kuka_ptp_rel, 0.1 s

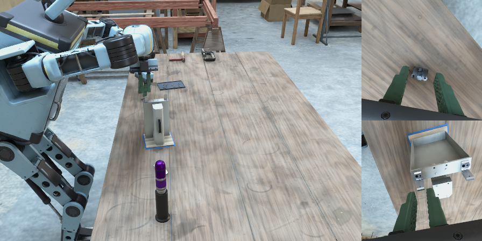R joints 129 10 -100 100 -81 101 -12, 437 -49 232, 5 -34 -94, 99 15 -1, 17. L joints 90 67 -86 114 -97 79 -101, 392 326 46, -14 -9 -99, -54 84 0, 40. Torso joints 421. Base. Camera 533 -1383 831, 3 87 -49, 100 -4 -1

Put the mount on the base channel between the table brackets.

R: PTP_REL {A1 0.17, A2 1.42, A3 0.11, A4 0.90, A5 -0.29, A6 -0.11, A7 -1.00}
L: PTP_REL {A1 0.03, A2 -0.09, A3 0.00, A4 -0.02, A5 -0.01, A6 0.06, A7 0.08}
